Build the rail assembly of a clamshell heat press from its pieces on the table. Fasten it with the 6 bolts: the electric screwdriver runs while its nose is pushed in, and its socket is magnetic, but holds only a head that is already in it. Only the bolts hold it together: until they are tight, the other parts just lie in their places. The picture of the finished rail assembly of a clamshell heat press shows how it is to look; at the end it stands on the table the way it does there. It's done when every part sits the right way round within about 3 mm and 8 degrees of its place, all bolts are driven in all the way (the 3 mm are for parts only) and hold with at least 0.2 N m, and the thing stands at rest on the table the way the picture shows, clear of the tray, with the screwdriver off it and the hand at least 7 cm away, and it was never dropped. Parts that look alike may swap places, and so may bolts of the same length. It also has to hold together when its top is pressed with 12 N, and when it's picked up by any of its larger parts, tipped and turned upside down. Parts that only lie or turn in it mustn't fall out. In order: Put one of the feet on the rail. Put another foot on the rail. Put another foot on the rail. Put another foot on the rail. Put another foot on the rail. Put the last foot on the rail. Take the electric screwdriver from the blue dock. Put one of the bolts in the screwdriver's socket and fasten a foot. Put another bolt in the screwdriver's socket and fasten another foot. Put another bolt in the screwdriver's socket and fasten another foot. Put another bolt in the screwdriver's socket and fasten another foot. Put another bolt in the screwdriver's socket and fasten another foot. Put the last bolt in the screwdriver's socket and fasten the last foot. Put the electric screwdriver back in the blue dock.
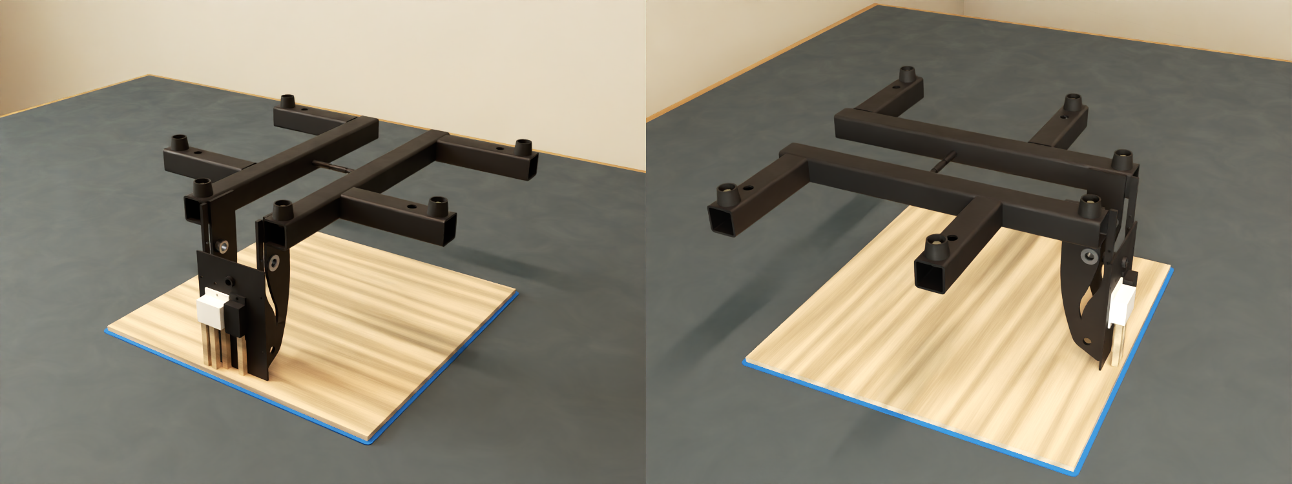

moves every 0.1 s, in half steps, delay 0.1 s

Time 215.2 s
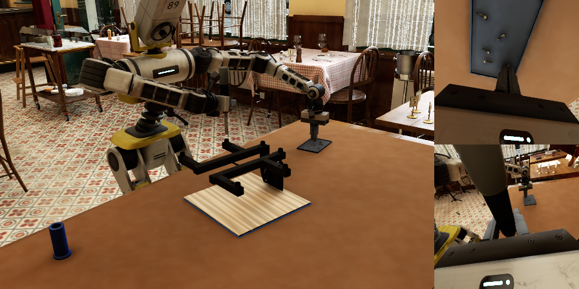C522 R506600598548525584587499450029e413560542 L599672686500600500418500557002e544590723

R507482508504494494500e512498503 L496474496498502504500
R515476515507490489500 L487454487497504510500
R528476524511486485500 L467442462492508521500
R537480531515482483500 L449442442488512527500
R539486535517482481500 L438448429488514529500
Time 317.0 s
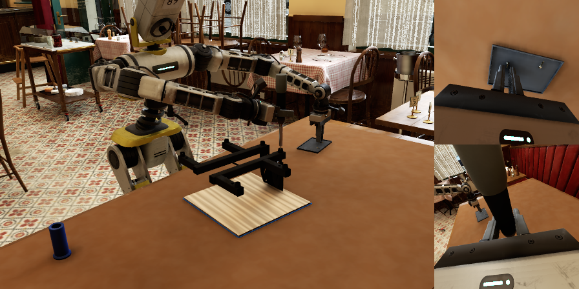C522 R552602569584526548550500413029e436569549 L603671679500600500440500420010e546593716

R498502500 L500506500
R498504502
hold
R500504500
R500504500 L500502500500500500490
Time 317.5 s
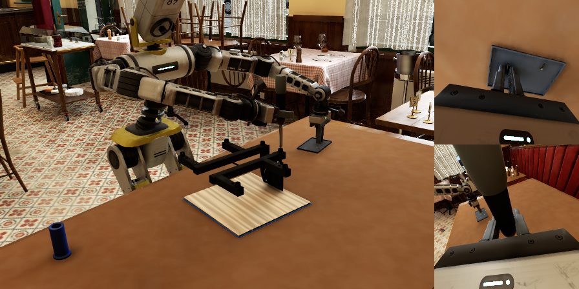C522 R552603569584525548550499413029e436570548 L604672679500600500440500420010e546593715

hold
L500500500
hold
hold
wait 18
R500500500
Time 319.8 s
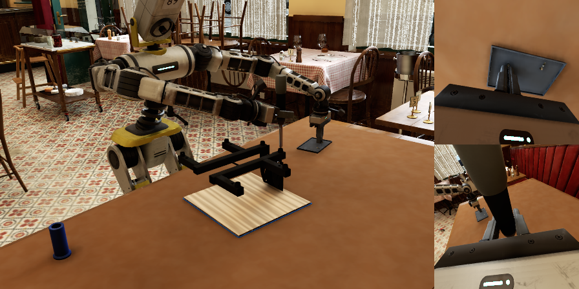C522 R552603569584525548550499413029e436570548 L603672679500600500440500420002e546593715

R500496500
hold
hold
hold
R498500500
R498502500
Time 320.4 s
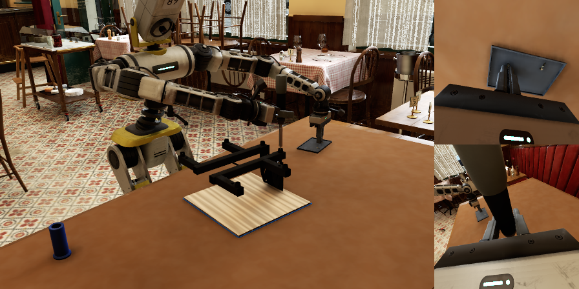C522 R552603569584526548550500414029e436569548 L604672679500600500440500420002e546593715

R500502500
hold
hold
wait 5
R500500500
hold
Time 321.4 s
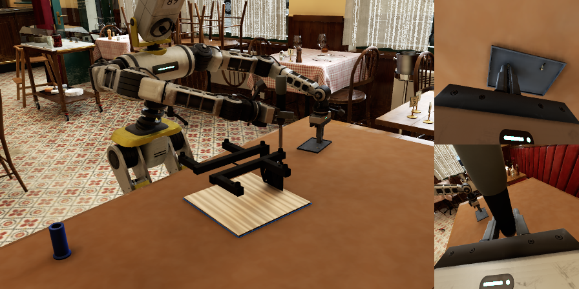C522 R552603569584526548550500413029e436570549 L604672679500600500440500420002e546593715

hold
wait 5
R498502500
hold
R500502500
R500502500
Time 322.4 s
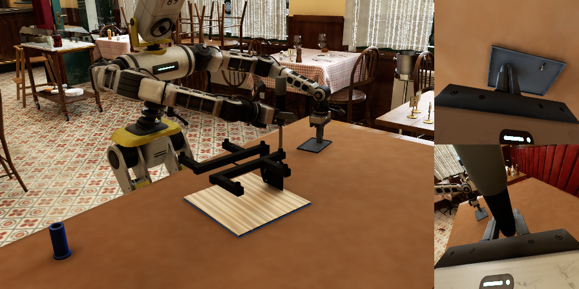C522 R552604569584526548550500413029e436570548 L604672679500600500440500420002e546593715

R500504500
R500502500
hold
R500500500
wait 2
R500500500
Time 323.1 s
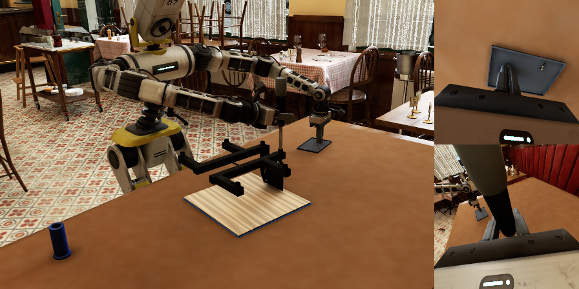C522 R552605569584526548550500413029e436571549 L603672679500600500440500420002e546593715

hold
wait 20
R500502500 L500490498500502500500
R500506500 L498474498498504502500
R500510500 L491460489492510505500
R500512500 L480450476488520505500
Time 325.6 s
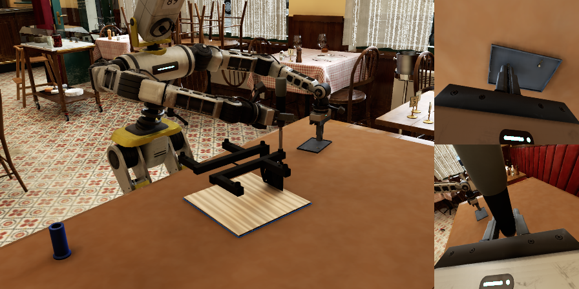C522 R552605569584525548550500413029e436571548 L602667678499600498437497422002e546591717

R500512500 L469448464487524507500
L462454457485526507500
L460460451485526507500
L456462451484526505500
L456464447482526505500
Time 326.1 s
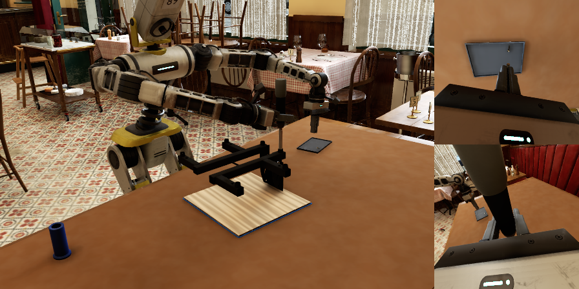C522 R552605569584525548550500413029e436572548 L592655666491598485420484442002e544587722

L456466447482524505500
R502510500 L456468447482524503500
L454470447482526503500
L454472447482526503500
L454472445482524501500
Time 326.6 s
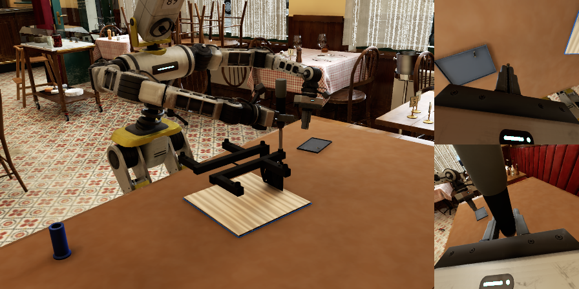C522 R552606569584526548550500413029e437572549 L579646652483594472410473466002e544586723

L454472445480524500500
L454472445480524500500
R500510500 L454472445480522502500
L453474444480522500500
L453474444480524498500
